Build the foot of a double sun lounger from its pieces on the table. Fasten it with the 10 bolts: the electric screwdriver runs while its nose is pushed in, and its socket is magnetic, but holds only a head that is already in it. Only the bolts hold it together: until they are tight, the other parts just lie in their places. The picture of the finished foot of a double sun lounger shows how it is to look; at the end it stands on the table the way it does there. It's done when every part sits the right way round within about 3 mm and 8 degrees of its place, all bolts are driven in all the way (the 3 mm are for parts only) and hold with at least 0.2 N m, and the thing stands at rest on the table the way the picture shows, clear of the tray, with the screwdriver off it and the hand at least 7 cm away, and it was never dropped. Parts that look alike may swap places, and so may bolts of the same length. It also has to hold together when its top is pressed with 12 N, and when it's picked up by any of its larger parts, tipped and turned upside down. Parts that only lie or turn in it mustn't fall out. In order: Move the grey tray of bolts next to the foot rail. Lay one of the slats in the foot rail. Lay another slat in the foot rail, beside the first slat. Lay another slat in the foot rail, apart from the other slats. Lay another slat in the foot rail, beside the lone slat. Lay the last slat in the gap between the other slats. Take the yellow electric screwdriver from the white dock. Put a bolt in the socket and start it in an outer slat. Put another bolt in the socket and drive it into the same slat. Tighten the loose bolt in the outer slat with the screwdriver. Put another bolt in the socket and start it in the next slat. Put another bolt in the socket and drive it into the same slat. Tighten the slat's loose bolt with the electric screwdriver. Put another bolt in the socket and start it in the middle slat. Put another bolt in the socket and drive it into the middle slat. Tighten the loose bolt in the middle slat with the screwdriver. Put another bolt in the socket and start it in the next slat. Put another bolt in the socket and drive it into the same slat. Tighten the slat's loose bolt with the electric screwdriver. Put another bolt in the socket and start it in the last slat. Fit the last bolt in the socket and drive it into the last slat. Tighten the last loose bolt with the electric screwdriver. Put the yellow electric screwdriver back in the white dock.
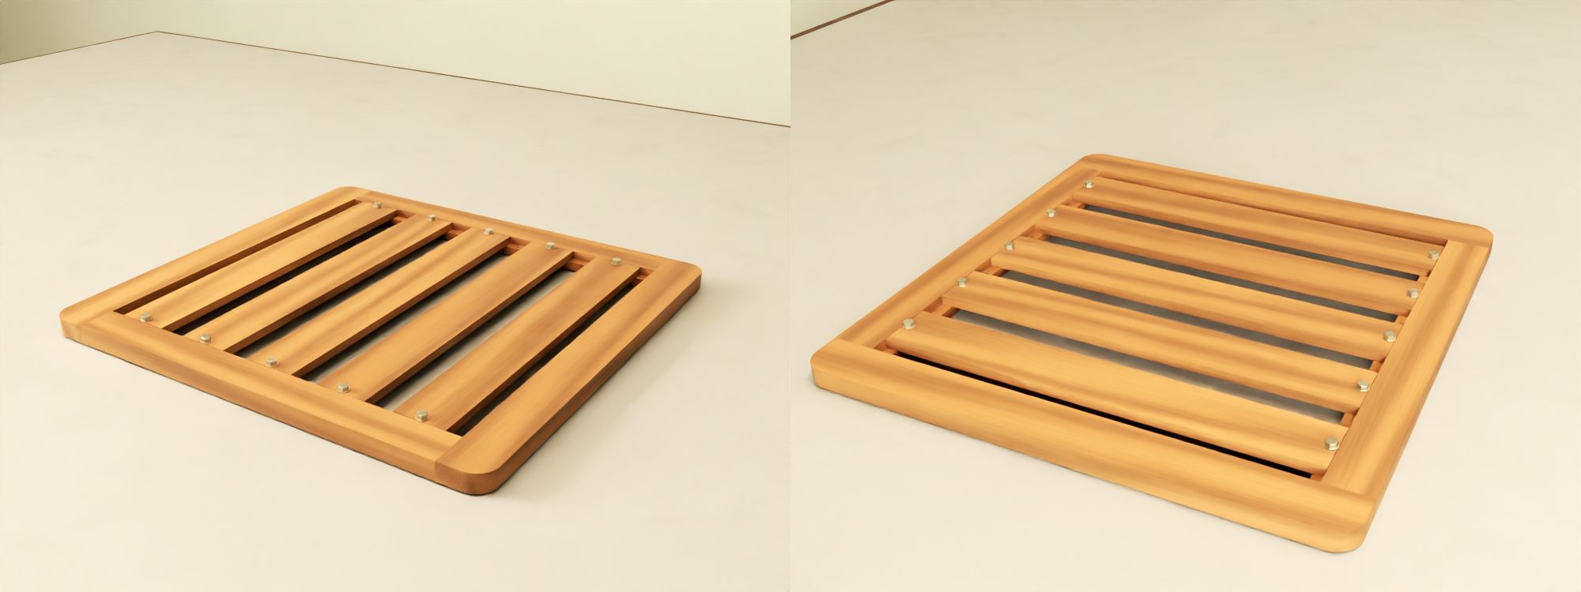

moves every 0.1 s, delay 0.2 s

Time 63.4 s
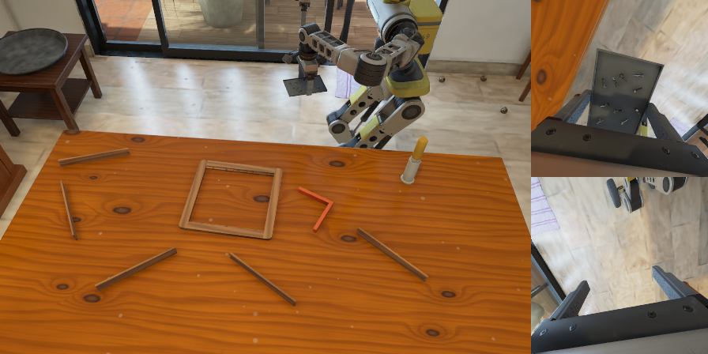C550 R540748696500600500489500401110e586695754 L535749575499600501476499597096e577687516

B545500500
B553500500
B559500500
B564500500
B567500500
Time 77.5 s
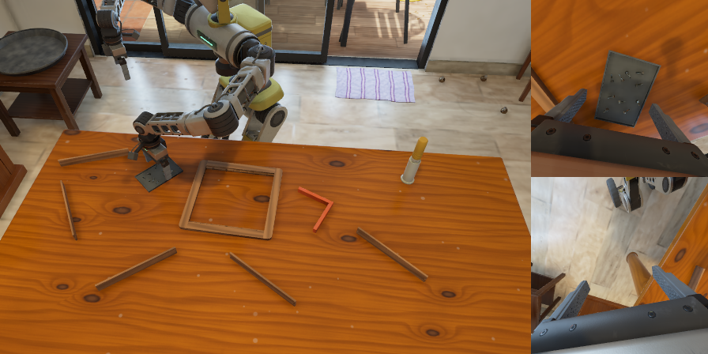C550 R358748597500600500551500414110e360694669 L406781496501600498426502567110e470701476

L534497458496474497460
L534498458495474497460
L533497458495474497462e528494496
L533496457494474498500
L534495457494474498500
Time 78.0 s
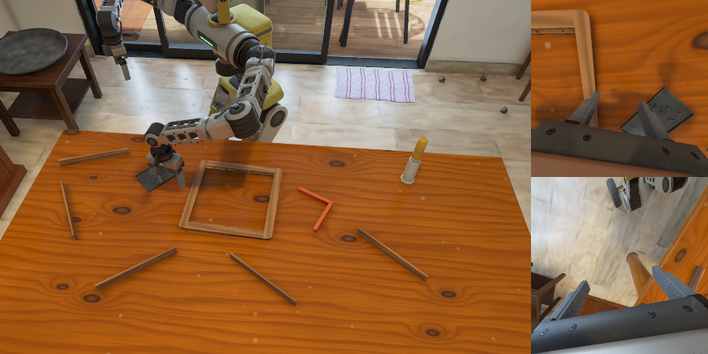C550 R358748597500600500551500414110e360694669 L421778477507600493405509531052e484700473

L534495457493474498500
L532496458493474498500
L531496458493475499500
L532497458492475499500e517498501
L534497457491475499500
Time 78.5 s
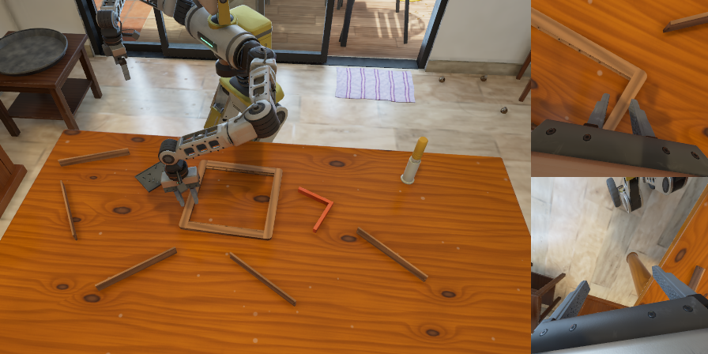C550 R358748597500600500551500414110e360694669 L441776452516598487403512478035e499699472

L533497457491474500500
L533496457491474500500
L532496459491476500500
L529496462491479501500
L522498471493484501500
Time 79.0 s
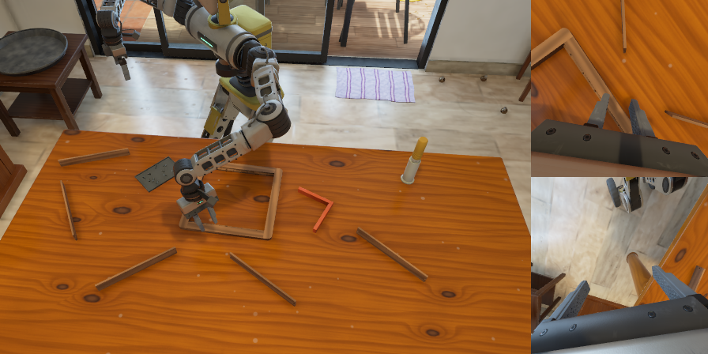C550 R358748597500600500551500414110e360694669 L457774431523596481422507438035e505699472

L514498481495489500500
L507499490497494500500
hold
hold
hold
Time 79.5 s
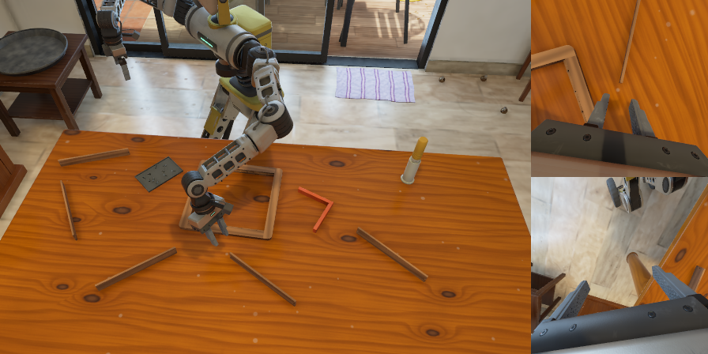C550 R358748597500600500551500414110e360694669 L466773420527594478438499422035e507700473

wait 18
L503503498
L506506495
L511511492
L513514489
L514516489
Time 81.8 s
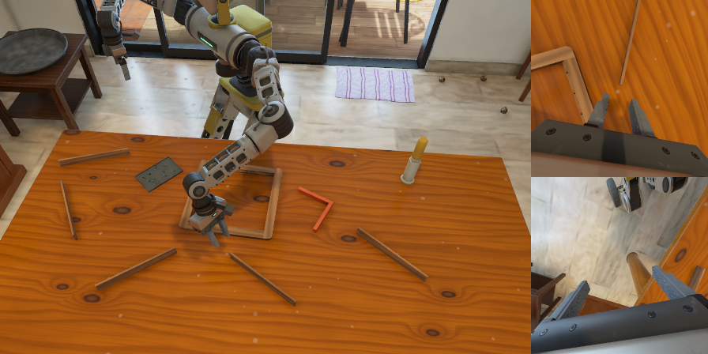C550 R358748597500600500551500414110e360694669 L467774419527594478438500422035e507700473

L513517490e498504500
L511519492
L507519495
L505516497
L503511498
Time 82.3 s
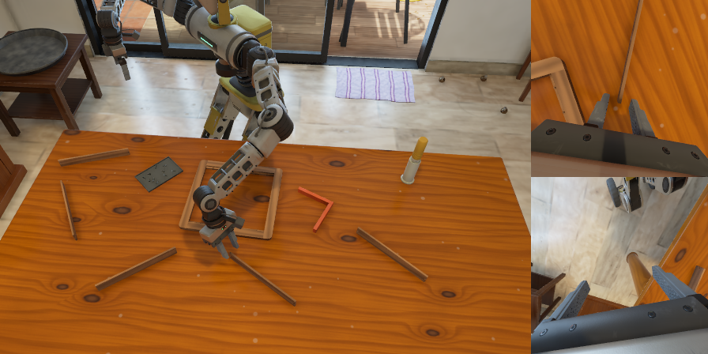C550 R358748597500600500551500414110e360694669 L475784414527594478438500422035e506704472

L501505499
hold
hold
L500500500500500500464
hold
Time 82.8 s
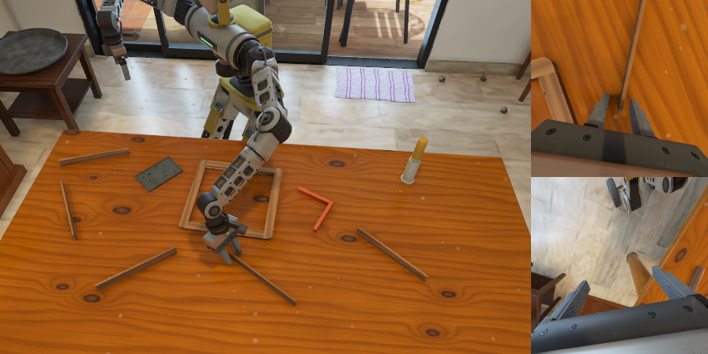C550 R358748597500600500551500414110e360694669 L476788413527594478437499422035e506706472

hold
hold
hold
hold
hold
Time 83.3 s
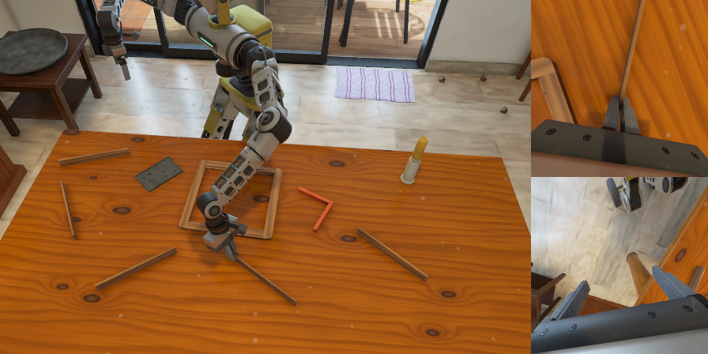C550 R358748597500600500551500414110e360694669 L476788413527594478437500422005e506706472

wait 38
L500497500
L500493500
L500486500
L499478501
L497475507
L495477516
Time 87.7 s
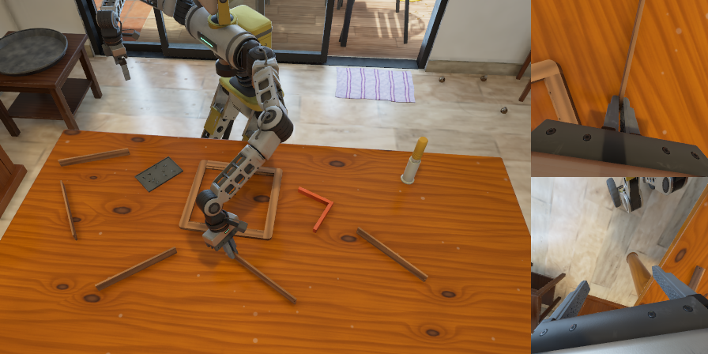C550 R358748597500600500551500414110e360694669 L475782414527594478437499422005e508703473

L491483529
L489489541
L487493548
L485495550
L484495551e504495501
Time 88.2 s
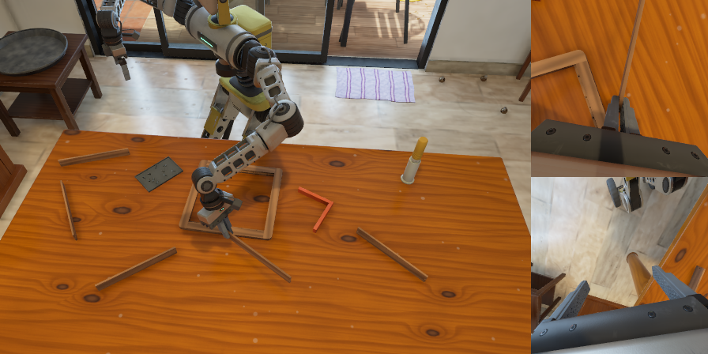C550 R358748597500600500551500414110e360694669 L471774428526594478437499422005e514700474

Re500499500 L485494552
L486495553e497495500
L485496553
L484495552
L485497552
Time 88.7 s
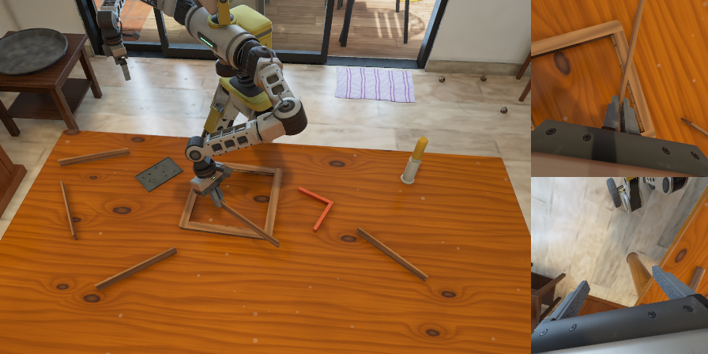C550 R358749597500600500551500414110e360694669 L463771455526594478437499422005e517698475

L486497550
L486496547
L489496538
L493497525
L497499514
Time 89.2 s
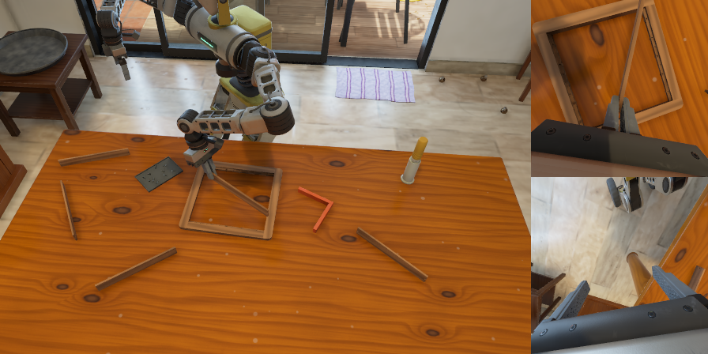C550 R358748597500600500551500414110e360695669 L455769481526594478438499422005e508696473

hold
hold
hold
hold
hold
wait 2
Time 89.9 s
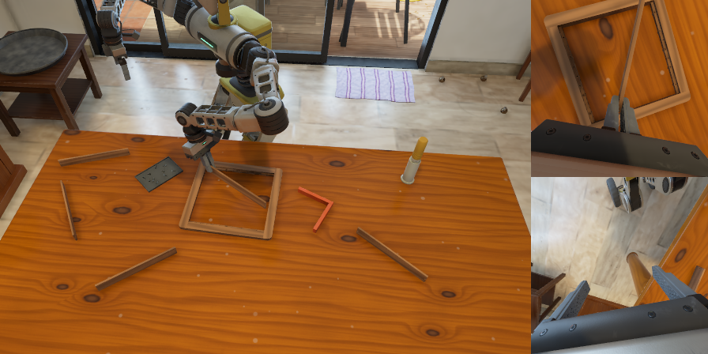C550 R358748597500600500551500414110e360695669 L454769486526594479438500422005e504696473

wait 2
R500500499 L501500500 B500500506
R500500494500499500500 L506500499500498500500 B500500516
R500500487500497500500 L513500498500497500500 B499500528
R501500483500495500500 L517500498500496500500 B499500539
R502500482500495500500 L519500499500495500500 B499500550
R503500481500495500500 L519500500500495499500 B500500559
R504500482500495500500 L518500501500495499500 B499500566
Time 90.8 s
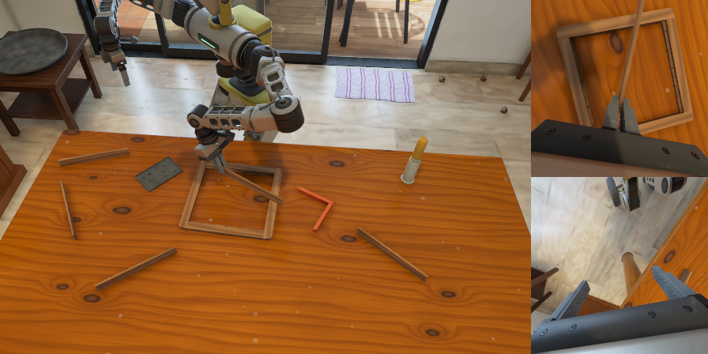C550 R359748581500600500563500422110e350692649 L470768485529594483449499414005e525697480

R504500485500496500500 L516500502500496500500 B499500571
R504500489500497500500 L513500503500497500500 B499500576
R503499491499498500500 L510500502500498499500 B499500579
R503500493499498500500 L507500502500498499500 B499500580
R502500496 B499500579
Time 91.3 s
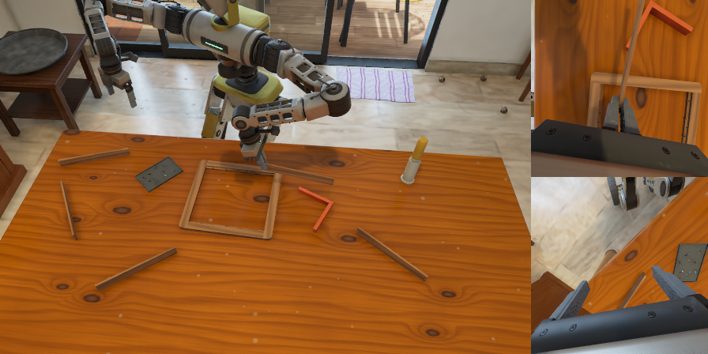C550 R369748550500600500583500444110e342691616 L503769491532594492477500403005e555699498

R501500499 B499500576
R498500502 L498500499 B499500572
R496500505500501500500 L495500497500501500500 B499500566
R494500507500502500500 L492500495500502500500e493494491 B499500558
R492500509500503500500e496499512 L490499493500503500500 B499500548
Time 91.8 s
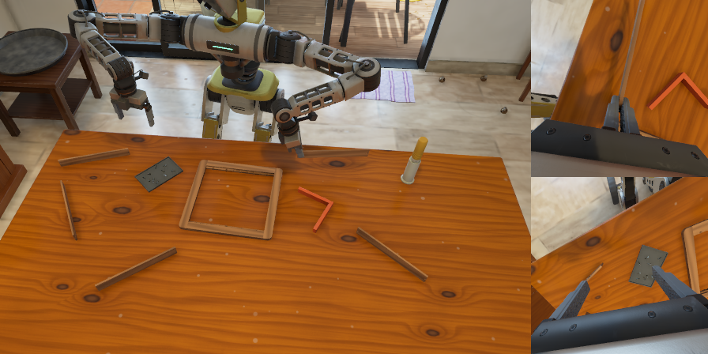C550 R388748522500600500596500472110e342690578 L533769506534594502508500400005e581699528

R489500510500504500500 L488499491500504500500 B499500538
R487500511500505500500 L487500490500505500500 B500500528
R486501513500505500500 L486500489500505500500 B500500516
R486500513500505500500 L485500487500505500500
R487500513500505500500 L485500488500505500500
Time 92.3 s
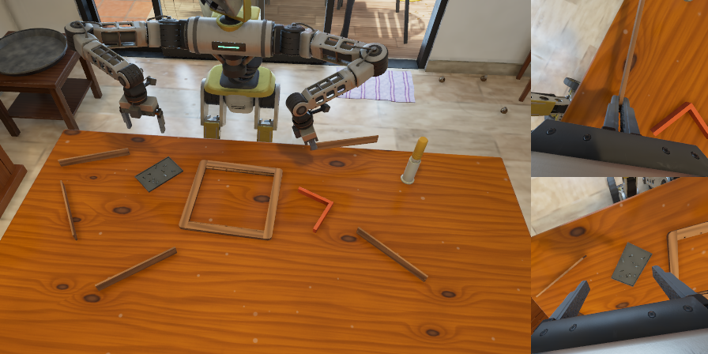C550 R397748515500600500598500482110e344691564 L543769514533594506518500402005e587696541

R490500509500504500500 L489500491
R494500505 L494500495500502500500
hold
hold
R500500500 L500500500
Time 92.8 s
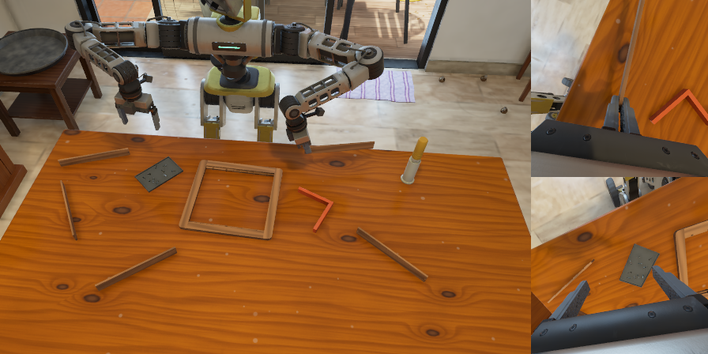C550 R392748519500600500597500476110e342694571 L537769509534594504512500401005e582695535

hold
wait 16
R502500500500500499460 L498500499501498500500
R505501499500499498460 L493500496502496500500
R510502497501498496460 L485500490504490501500
R517503495501496494478 L476499483507484503500
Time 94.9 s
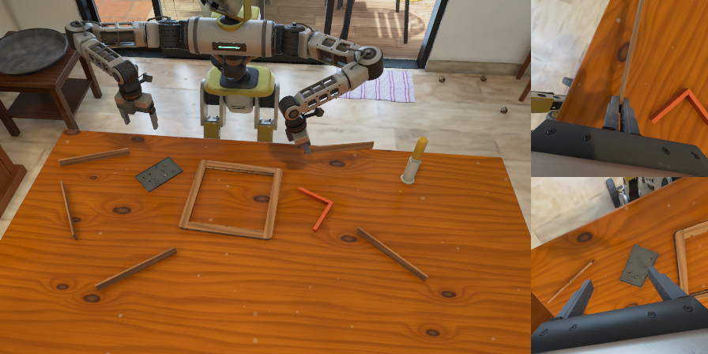C550 R393748519501600500597498477070e342694571 L536769509533594506515501401005e581695534

R522504493501495492500 L467499478510479504500
R526505492501495490500 L461499476511475505500
R527505491501495490500 L460500476511474506500
R528504492501495490500 L461500475510474508500
R528503493501494489500 L461499474509473509500
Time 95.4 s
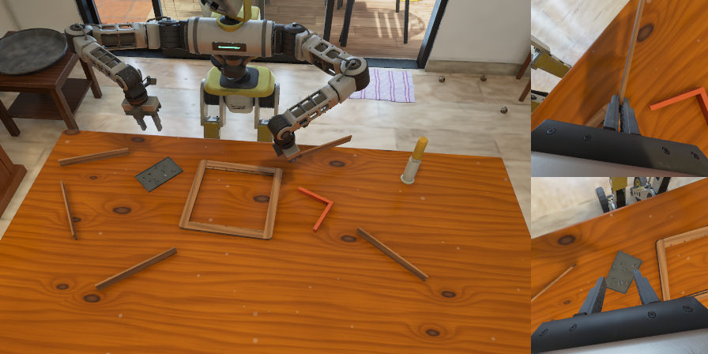C550 R404751516516599503598485484048e344694564 L519768497518592533551520416005e565697520

R527504493500494489500 L458497472509472509500
R527504493500495489500e506500487 L456497471508472510500
R527504493500495489500 L456497471507473511500
R528503492500495489500 L458497471506474511500
R528504492500495489500 L458497470505474511500
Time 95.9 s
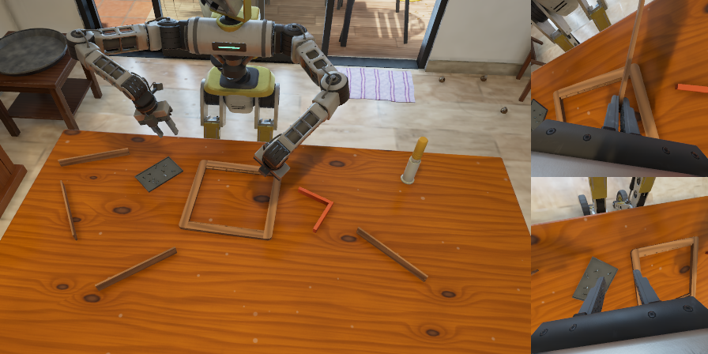C550 R418753512533594506594468493048e346695558 L499767484485586548577541451005e553703513

R528504492499495489500 L459498468503473512500
R527504492499495489500 L459498468502473513500
R527504492499495489500 L461498469502474512500
R526504493499495489500 L464498469501475511500
R526504493498496489500e509507487 L471497474500480509500e494505499
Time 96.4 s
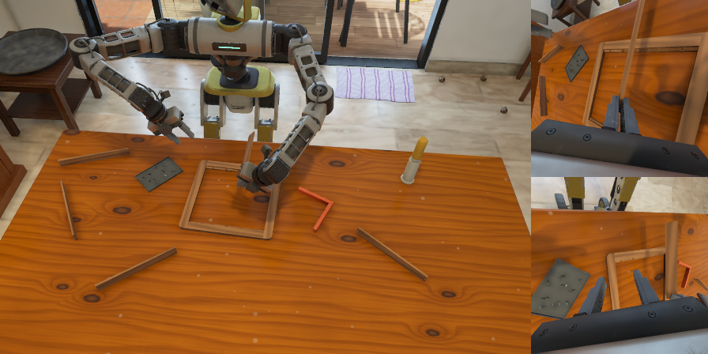C550 R432755508550586510586450502048e350698550 L477766468445575537579561493005e542711509

R527503492498496489500 L480497483499487507500
R526503492498496490500 L489498490499493503500
R524503493499496491500 L496499496499497501500
R519502494499497492500
R513502496499498494500
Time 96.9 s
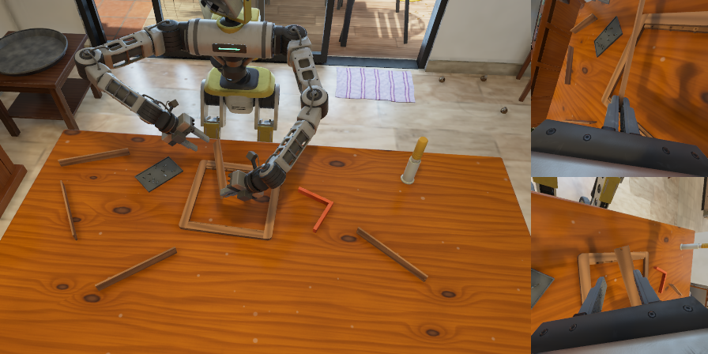C550 R446757504565575512575434510048e355703543 L466765458429567521570570513005e538714509

R507501498
hold
hold
hold
hold
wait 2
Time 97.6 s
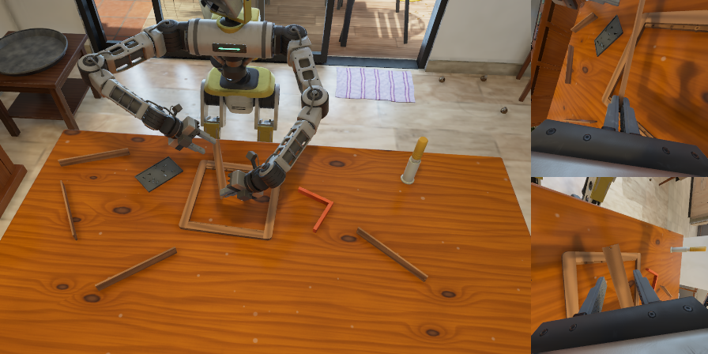C550 R451757503569571513570430513048e358706540 L466765458429567520570570513005e539714509

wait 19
R501502500
R504507501499500499500
R508513502
R511516503499499499500
R512515503
R511511503
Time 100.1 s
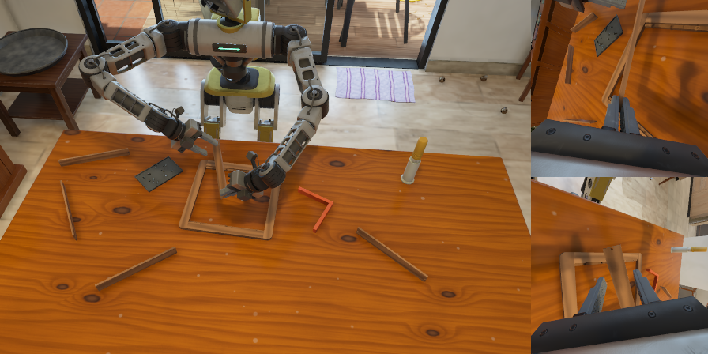C550 R454761503570571513569429514048e358708539 L466765458429567520570570513005e539714509

R508507502
hold
hold
R500500500500500500460
R500500500500500500460
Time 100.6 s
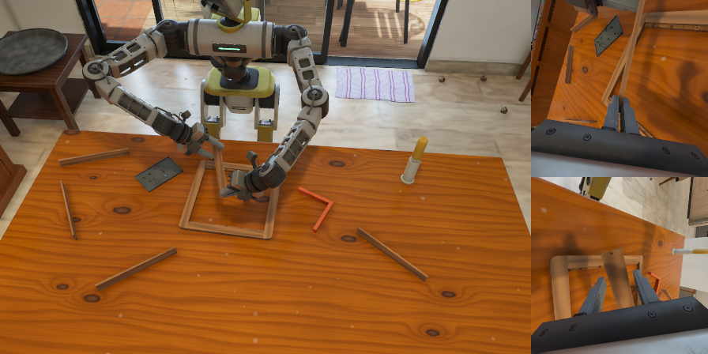C550 R458765504570570513569429514048e361710537 L466765458429567520570570513005e539714509

R500500500500500500461
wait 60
L500500500500500500531
hold
hold
hold
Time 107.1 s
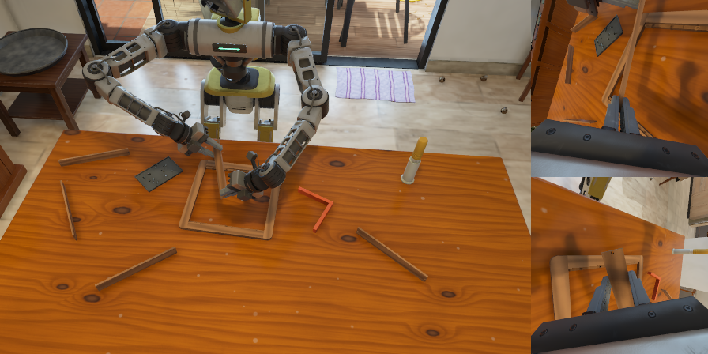C550 R458765504570570513569429514031e361710537 L466765458429567520570570513029e539714509

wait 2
L502499500
L505496499
R499501499499501502500 L510491497
R498503497499503506500 L517485494
R497507496499505512500 L523483493497502500500
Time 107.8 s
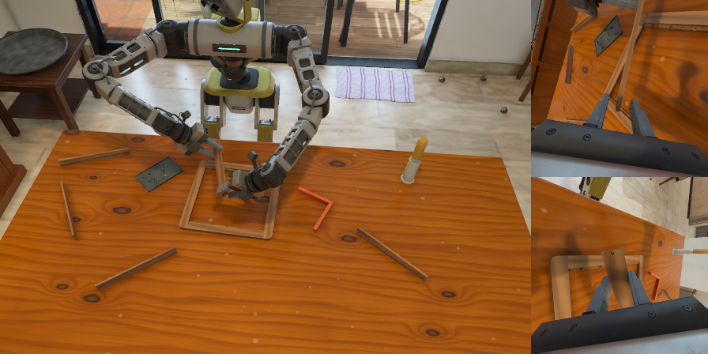C550 R458765504570570513569429514031e361710537 L467764458429567520570570513036e539714509

R496512493498508519500 L528485493493505498500
R495515491498510525500e525466480 L531493494488510496500
R492516490498512528500 L535501495482515495500
R490516490499513530500 L537507495479518494500
R490516491501513529500 L538508495478520492500
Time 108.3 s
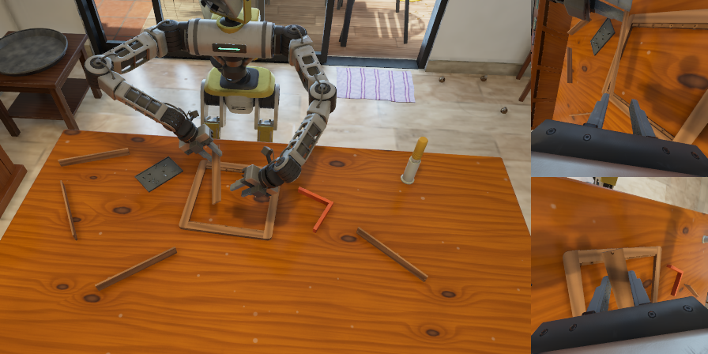C550 R456770501550586504586450507031e367701531 L479757455432571519573569501036e545710510

R491518492502511525500 L537508495479521491500
R493519494501508519500 L537508495480522491500
R496517496501505512500 L537508495481523491500
R498514499 L536507495482524490500e512492506
R499509500500501502500 L537507495483524490500
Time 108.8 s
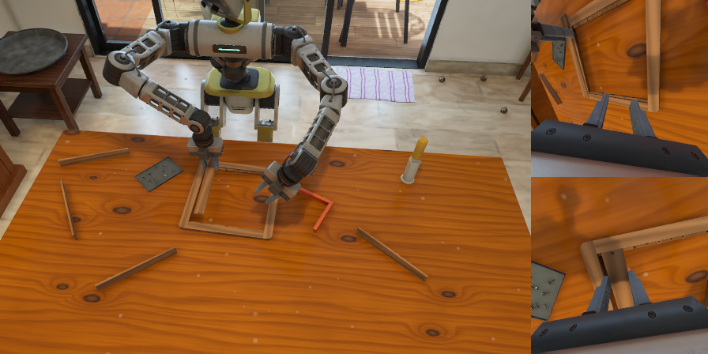C550 R451779497505600499599495488031e389692521 L499761452449586510572548450036e554707513

R500504500 L538507496484525489500
R501501500500500500500 L539508496485526488500
L538507495486526488500
L538507495488526487500
L538508495489526487500
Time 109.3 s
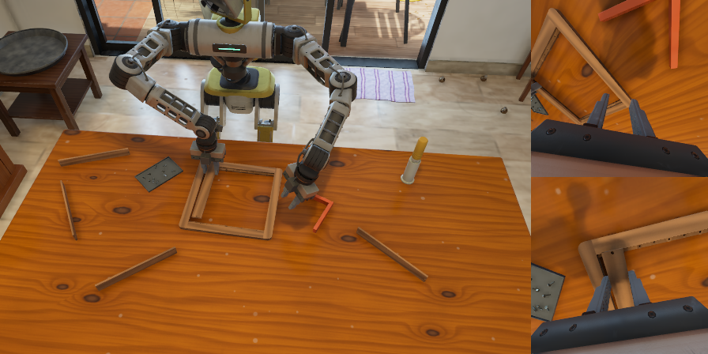C550 R451784497500600500599500486031e392693519 L519765450470596501545515412036e561704516

L537507495490526487500
L537507495491526486500
L537507495492527485500
L538507495494527484500e508496506
L539507496495527484500
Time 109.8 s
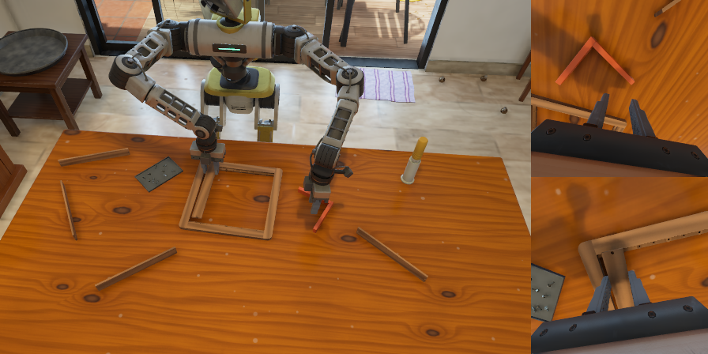C550 R451784497500600500599500486031e392693519 L539769447493599490499490400036e566703520

L539507496496527483500
L537508496498525483500
L533505496499523484500
L527503497499518487500
L518502498500513491500
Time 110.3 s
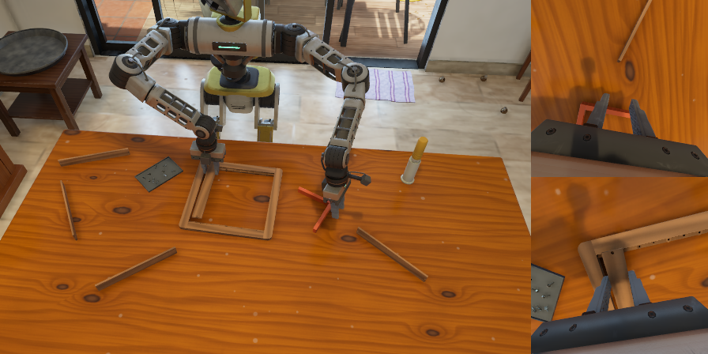C550 R451784497500600500599500486031e392692519 L560772445515597481449491415036e571703523

L510500498500507495500
L504500499
hold
hold
hold
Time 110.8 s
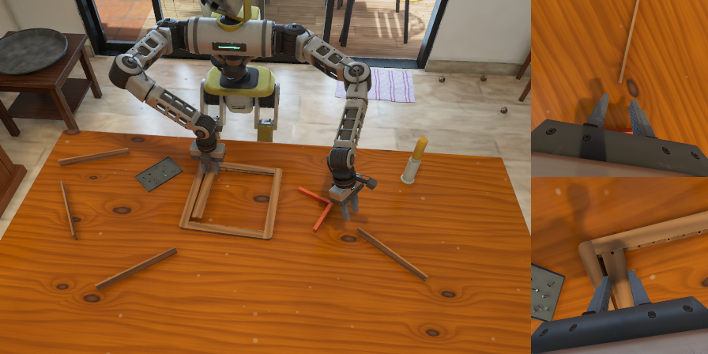C550 R451784497500600500599500486031e392692519 L568773444525594476431500427036e572703524

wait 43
R500502499 L501501500
R501505498 L504503498
R501508496500499500500 L507508495
R500509495 L511512491
R500509496 L513516489
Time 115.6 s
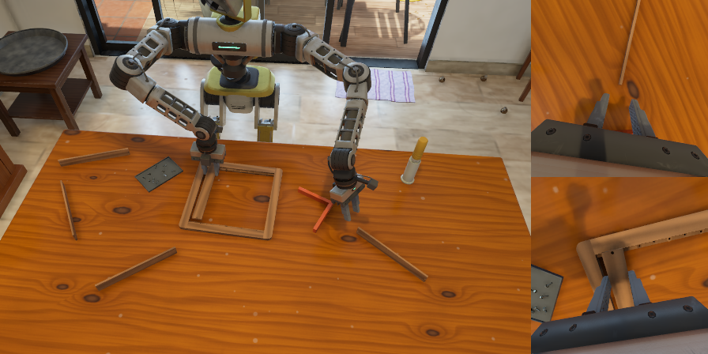C550 R451785496500600500599500486031e393694518 L570775443525594476432500427036e571704524

R500507498 L513517488500501499500
R500505500 L510518490
L507518493
R501502502 L505517495
R501501502 L504513496
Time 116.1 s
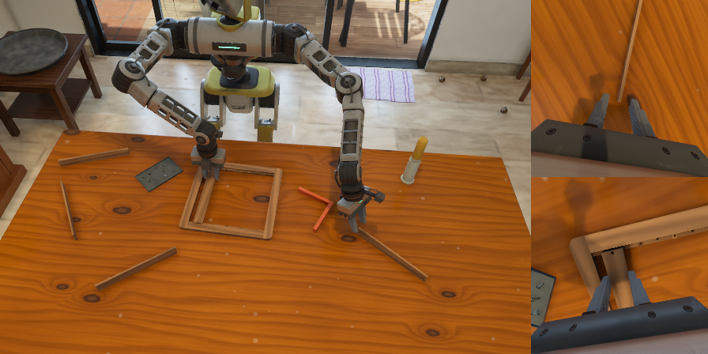C550 R451789495500600499599500486031e394696518 L575783438526594476431500428036e566709520

R500501503 L503508497499500500464
hold
R500501501 L500501500500500500500
hold
R501501500 L500500500
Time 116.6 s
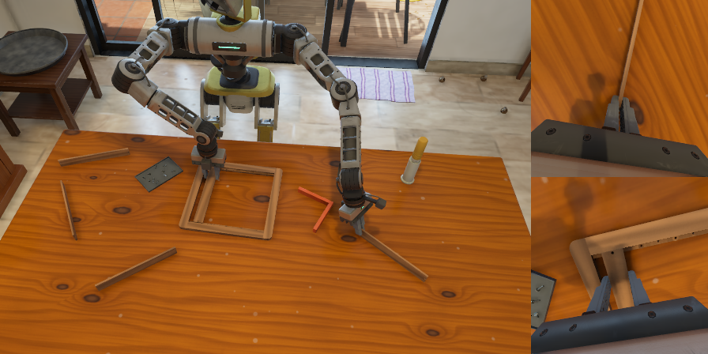C550 R451789495500600500599500486031e394696518 L577788437526594476431500428005e563714518

R500502500
hold
hold
R500502500
hold
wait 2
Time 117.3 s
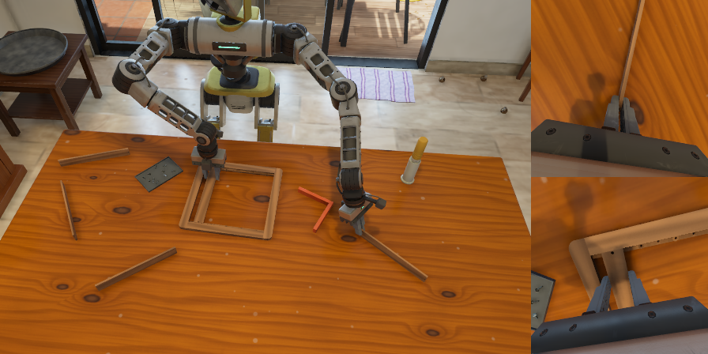C550 R451789495500600500599500486031e394697518 L577788437526594476431500428005e563714518

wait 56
R500501500500500500515 L500497500
R500501500500500500507 L500493500
L501487500
L500480500
R500499497500500502500 L496476505501497499500
R499498493500500506500 L491477513502492498500
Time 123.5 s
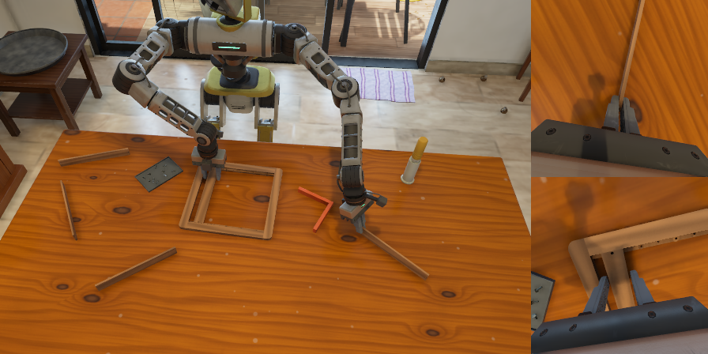C550 R451790495500600500599500487038e394697518 L577784437525594476431500428005e564712519

R498497487501500510500 L484482523504486498500
R497497481502500514500 L478489533506480497500
R497497477502500513500 L472494540507476497500
R497498473501500509500 L469497544508473497500
R495498471500500505500 L466497545509472498500
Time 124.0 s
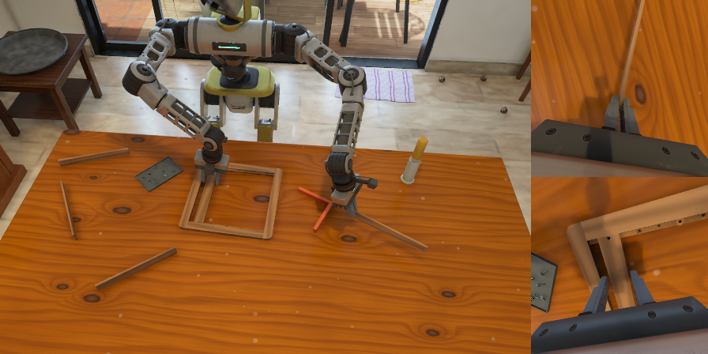C550 R450789489484599502598516487038e402697516 L569775448533594489450507414005e568704521

R494500474 L463496543509472498500
R494500482500500500500 L462496536510471499500
R495500492 L460497528510471500500e480501487
R495500498 L457497521510470501500
R496500500 L454496515510469502500
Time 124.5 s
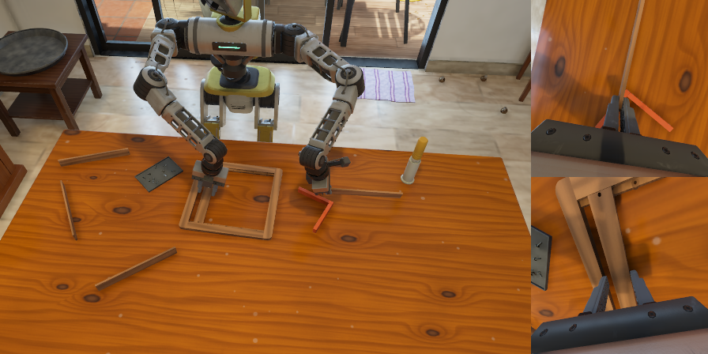C550 R448788477478597503597522487038e410701515 L548773470532592524504524403005e563702518

R497500500 L453497512510469503500
R498499500 L452496511509470504500
L451496509508470505500
L450496506508469506500
R500499500 L449496499507469507500
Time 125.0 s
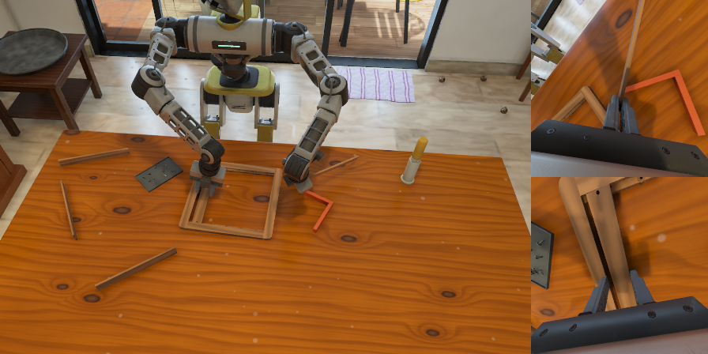C550 R446788477478597503597522487038e409700515 L526771476508587549548539422005e553706513

R500497500 L447496492506469507500
R501492500 L446496486505470508500
R502485500 L447495482505471508500
R501476501500499498500 L447494479504471509500
R498468504501498494500 L446492477502470509500
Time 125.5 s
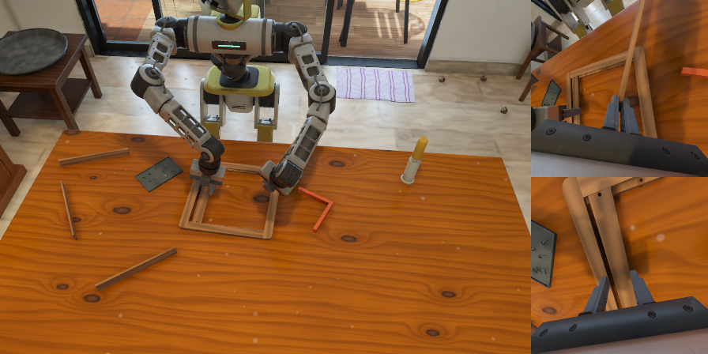C550 R447784477478598503597522487038e408698515 L495768472463578551576556468005e542712510

R494465509502496487500 L449492477501470509500
R491464514503494480500 L453493478501473509500e501503500
R488463519503493475500e437489523 L462496481500478507500
R486462523503492472500 L473498486499485505500
R485460525502491469510 L485498492499491503500
